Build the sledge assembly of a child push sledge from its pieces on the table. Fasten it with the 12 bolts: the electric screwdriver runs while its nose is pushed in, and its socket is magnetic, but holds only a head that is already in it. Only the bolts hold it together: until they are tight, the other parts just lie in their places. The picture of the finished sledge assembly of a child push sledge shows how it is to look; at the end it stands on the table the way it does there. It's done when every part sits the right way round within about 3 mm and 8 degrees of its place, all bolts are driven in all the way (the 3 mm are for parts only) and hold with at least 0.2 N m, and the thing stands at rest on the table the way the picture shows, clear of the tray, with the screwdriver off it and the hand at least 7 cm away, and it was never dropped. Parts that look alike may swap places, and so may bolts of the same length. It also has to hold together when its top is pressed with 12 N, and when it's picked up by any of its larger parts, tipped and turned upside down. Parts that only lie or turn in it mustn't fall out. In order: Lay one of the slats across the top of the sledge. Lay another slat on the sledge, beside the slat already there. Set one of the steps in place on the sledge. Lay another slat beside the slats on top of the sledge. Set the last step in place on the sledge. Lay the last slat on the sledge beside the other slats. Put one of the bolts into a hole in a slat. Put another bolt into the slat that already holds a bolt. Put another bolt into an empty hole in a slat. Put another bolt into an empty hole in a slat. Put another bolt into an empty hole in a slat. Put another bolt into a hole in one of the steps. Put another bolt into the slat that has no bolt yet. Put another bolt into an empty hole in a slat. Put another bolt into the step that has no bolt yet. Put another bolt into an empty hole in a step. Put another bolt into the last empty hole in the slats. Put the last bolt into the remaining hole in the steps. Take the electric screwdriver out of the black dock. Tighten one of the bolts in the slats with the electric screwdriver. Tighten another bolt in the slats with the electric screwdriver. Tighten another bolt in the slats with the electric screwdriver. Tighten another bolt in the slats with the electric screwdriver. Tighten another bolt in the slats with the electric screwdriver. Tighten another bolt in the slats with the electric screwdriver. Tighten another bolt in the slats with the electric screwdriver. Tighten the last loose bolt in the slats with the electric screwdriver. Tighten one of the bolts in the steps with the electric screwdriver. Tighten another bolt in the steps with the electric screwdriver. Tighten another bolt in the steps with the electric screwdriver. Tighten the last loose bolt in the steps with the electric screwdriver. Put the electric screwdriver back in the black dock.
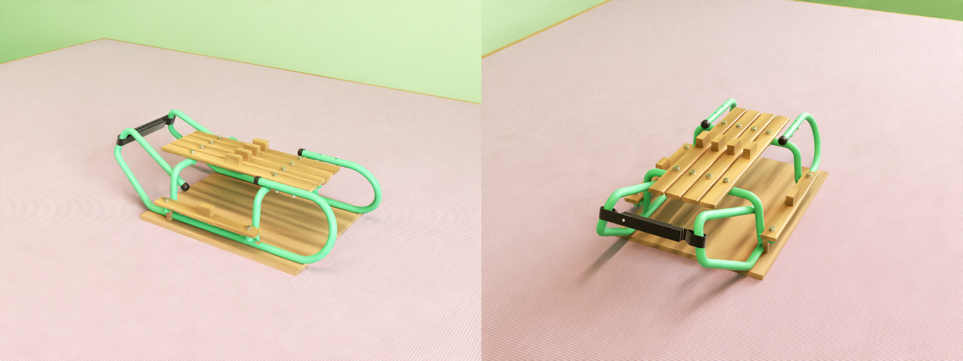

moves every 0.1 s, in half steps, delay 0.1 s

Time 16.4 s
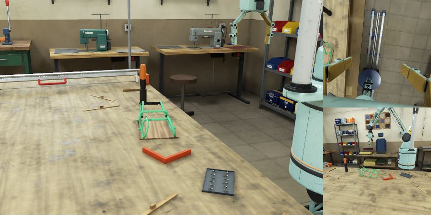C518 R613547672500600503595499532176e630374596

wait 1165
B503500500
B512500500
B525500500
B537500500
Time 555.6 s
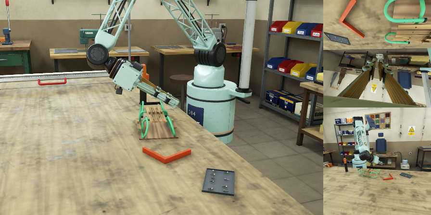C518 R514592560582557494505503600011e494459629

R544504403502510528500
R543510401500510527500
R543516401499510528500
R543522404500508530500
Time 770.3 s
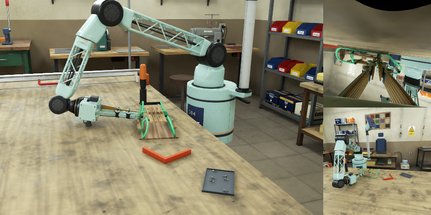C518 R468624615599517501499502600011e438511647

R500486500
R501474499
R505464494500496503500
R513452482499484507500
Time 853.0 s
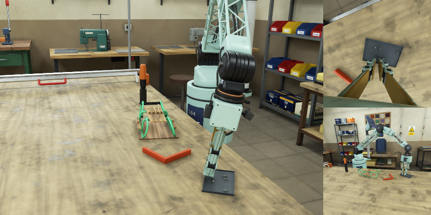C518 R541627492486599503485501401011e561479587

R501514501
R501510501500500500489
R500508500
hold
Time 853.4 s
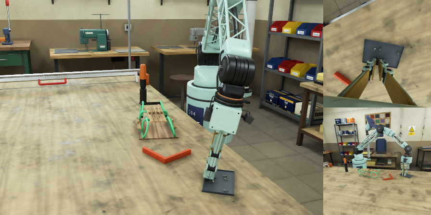C518 R541629492486599503483501401011e561480587

R500502500
hold
hold
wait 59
R499488501
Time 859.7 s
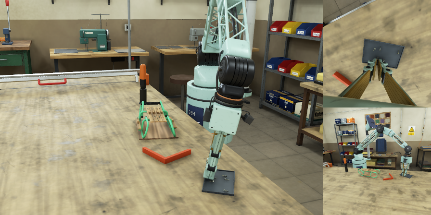C518 R541629492487599503483501401006e561480587

R497472506500500503500
R490456526502498510500
R483452552504498520500
R476456578506496529500
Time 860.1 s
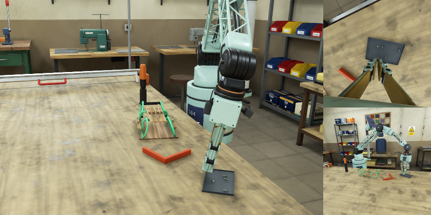C518 R539622498480598503484500401006e563472592

R471468592508496536500
R469478598509496541500
R467482600511496542500
R466482601511496542500
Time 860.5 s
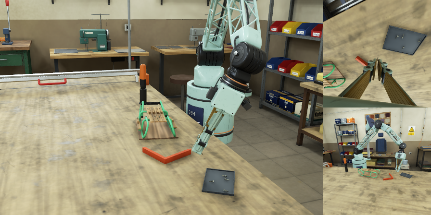C518 R532616518456590504489499401006e571461601

R466484601509496541500
R466484601509498541500
R465484602508498542500
R466482604508498542500
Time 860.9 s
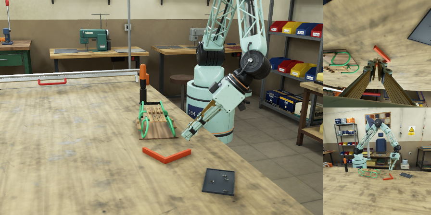C518 R524612540432574504493500400006e579456605

R466480604506498541500
R467480602506498541500
R467482602505498542500
R467482600505498542500
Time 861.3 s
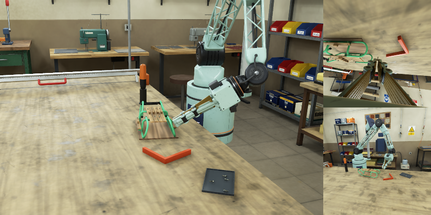C518 R517608563415552502498500400006e585457605

R466482598505500542500
R470482594504500541500
R472484582502500537500
R477494571502502531500
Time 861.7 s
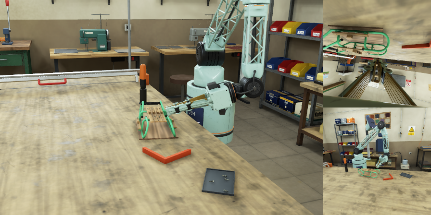C518 R511604582404528498502501400006e590466598

R482506556501502525500
R489514533502502518500
R495518514
R499514504500504503500
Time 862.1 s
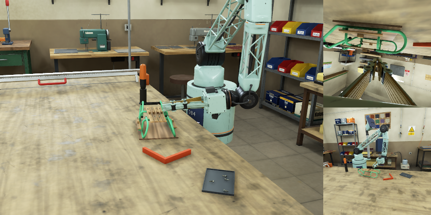C518 R508606590401516498502502400006e592478589

hold
hold
hold
R499500501
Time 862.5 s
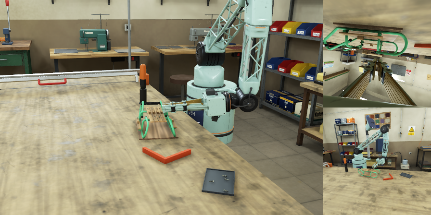C518 R508607590401515499501502400006e592479588

hold
hold
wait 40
R501508499
R501514499501500501500
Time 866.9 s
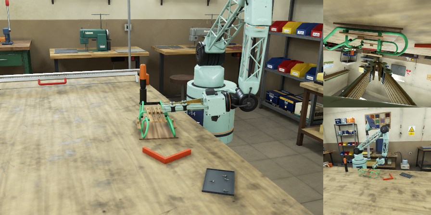C518 R508607591401515499501502400006e592479588

R501514499
R500510500
hold
R500502500501500499500
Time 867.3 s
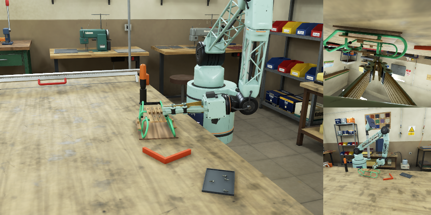C518 R509610590401515499501502400006e593483586

R500500500
hold
hold
hold
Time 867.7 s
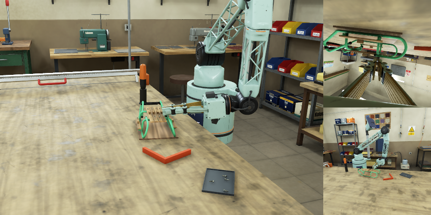C518 R509610590401515499501503400006e593482587

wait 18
R499500501
R499500501501500501500
R499500501
hold
hold
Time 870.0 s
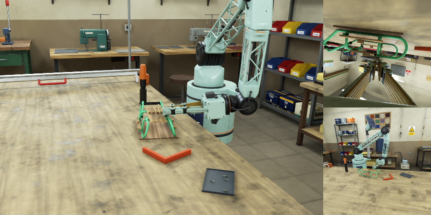C518 R508610591401515499501504400006e593483586

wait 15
R500502500497500500500
R500504500
R500506500497500500500
hold
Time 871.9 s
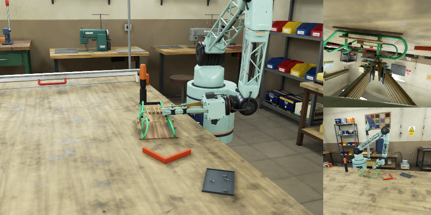C518 R508611591401514499501502400006e593484586

R500504500
R500504500
hold
R500502500
